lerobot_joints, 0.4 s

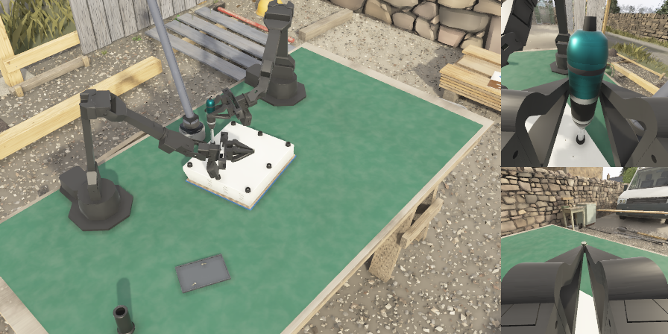R joints 55 7 126 -160 39 -15, 389 -74 193, 73 68 -10, 68 -73 0, 2. L joints 62 10 114 101 53 56, 145 -28 203, -42 -88 -21, -91 43 0, 31. Camera 1256 -977 1271, -51 53 -67, 73 69 -1
{"right_j1.pos": 55.1, "right_j2.pos": 7.1, "right_j3.pos": 126.2, "right_j4.pos": -160.3, "right_j5.pos": 39.3, "right_j6.pos": -14.6, "right_grip.pos": 3, "left_j1.pos": 61.8, "left_j2.pos": 10.2, "left_j3.pos": 113.7, "left_j4.pos": 100.9, "left_j5.pos": 53.0, "left_j6.pos": 56.5, "left_grip.pos": 46}

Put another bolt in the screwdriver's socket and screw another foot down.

{"right_j1.pos": 55.1, "right_j2.pos": 7.1, "right_j3.pos": 126.2, "right_j4.pos": -160.1, "right_j5.pos": 39.3, "right_j6.pos": -14.8, "right_grip.pos": 0, "left_j1.pos": 61.9, "left_j2.pos": 9.1, "left_j3.pos": 112.8, "left_j4.pos": 100.1, "left_j5.pos": 52.9, "left_j6.pos": 58.0, "left_grip.pos": 40}
